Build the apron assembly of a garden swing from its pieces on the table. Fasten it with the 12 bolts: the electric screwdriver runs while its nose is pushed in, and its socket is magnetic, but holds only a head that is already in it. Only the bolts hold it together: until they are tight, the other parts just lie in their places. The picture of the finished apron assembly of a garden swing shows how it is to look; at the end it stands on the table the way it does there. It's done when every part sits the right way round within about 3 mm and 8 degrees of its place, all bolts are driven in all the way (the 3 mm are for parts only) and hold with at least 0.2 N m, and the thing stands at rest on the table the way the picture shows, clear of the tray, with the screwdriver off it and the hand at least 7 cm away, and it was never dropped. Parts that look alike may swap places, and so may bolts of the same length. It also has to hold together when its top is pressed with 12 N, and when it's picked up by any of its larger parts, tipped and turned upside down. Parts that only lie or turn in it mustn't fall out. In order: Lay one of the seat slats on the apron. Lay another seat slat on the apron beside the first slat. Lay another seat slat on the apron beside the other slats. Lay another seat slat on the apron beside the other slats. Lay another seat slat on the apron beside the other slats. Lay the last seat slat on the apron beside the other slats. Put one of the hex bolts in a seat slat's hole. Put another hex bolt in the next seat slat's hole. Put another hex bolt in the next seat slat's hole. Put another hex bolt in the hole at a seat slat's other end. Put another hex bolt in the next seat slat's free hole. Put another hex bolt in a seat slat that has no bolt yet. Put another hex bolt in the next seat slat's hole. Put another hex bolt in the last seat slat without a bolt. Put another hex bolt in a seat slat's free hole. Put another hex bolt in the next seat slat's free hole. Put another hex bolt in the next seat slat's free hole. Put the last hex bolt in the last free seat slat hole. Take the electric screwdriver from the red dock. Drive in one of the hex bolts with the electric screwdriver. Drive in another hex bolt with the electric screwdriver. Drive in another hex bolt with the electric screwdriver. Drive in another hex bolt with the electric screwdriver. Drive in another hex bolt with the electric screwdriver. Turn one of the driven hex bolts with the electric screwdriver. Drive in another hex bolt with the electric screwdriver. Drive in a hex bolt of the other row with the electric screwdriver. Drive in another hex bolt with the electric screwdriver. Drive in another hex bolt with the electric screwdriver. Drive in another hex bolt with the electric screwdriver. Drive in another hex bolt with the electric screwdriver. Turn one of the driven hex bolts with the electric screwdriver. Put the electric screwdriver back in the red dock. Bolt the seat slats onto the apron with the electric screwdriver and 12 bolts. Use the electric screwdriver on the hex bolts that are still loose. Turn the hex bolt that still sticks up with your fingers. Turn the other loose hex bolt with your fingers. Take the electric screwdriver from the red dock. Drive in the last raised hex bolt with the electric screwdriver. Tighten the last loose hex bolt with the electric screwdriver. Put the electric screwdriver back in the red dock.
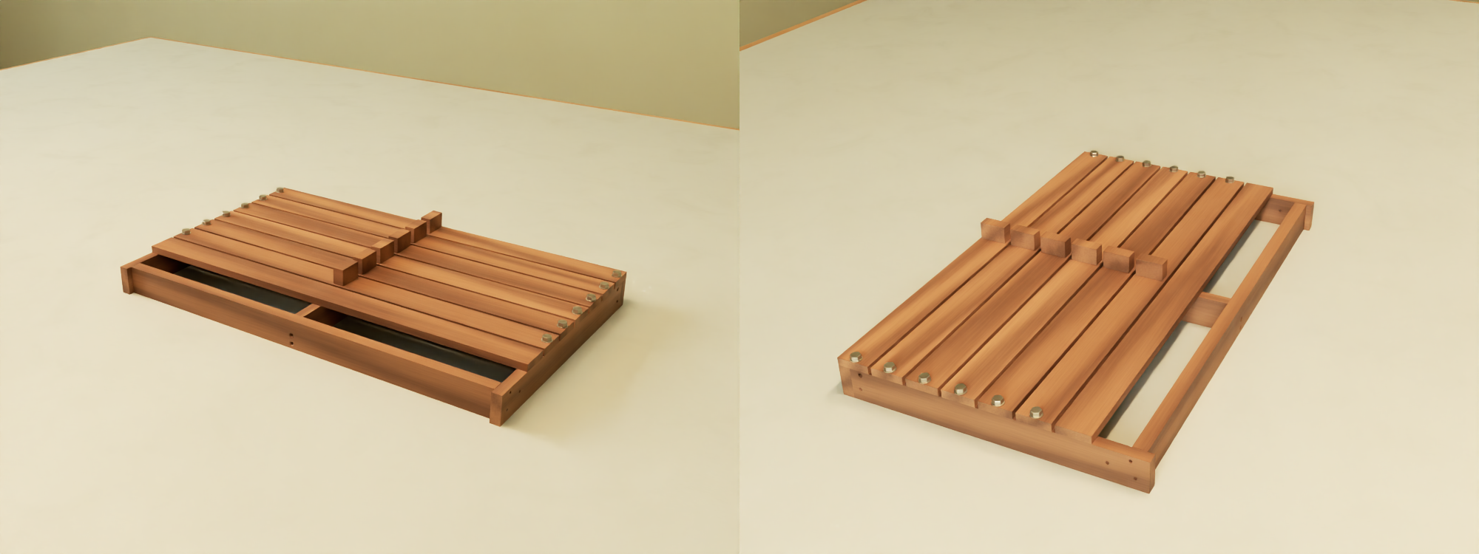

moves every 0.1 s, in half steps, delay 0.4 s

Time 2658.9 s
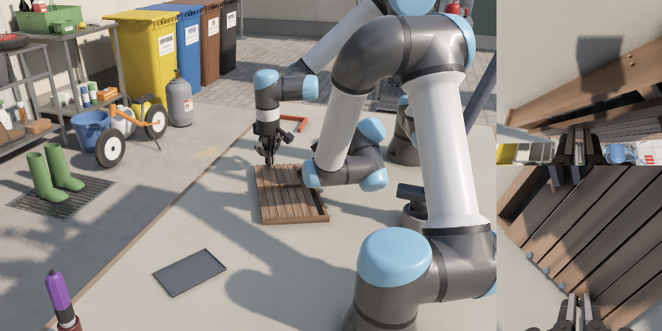C528 R516662564505600505434507425006 L541662546441568544440501420008

hold
hold
hold
R502506499500502500500
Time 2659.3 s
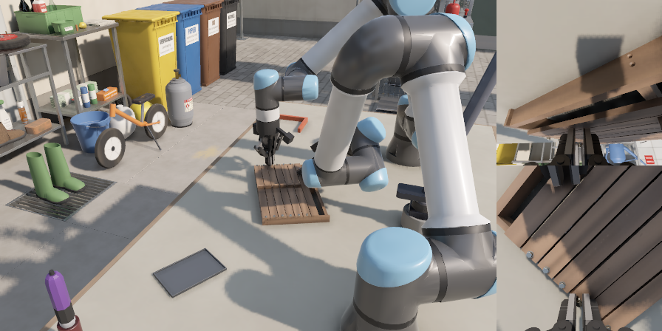C528 R516662564505600505434507425006 L541662546441568544440501420008

R502506499500514500500
R502506499501528502500
R500506500501534502500
R501508502501534502500
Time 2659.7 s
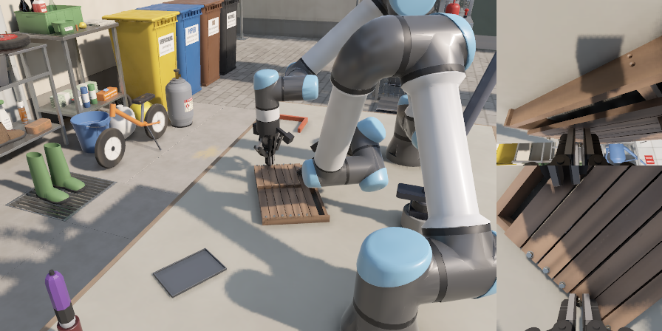C528 R516662564505600505434507425006 L541662546441568544440501420008

R501508502501534502500
R503508501501536502500
R502508499503536501500
R500508500503534501500
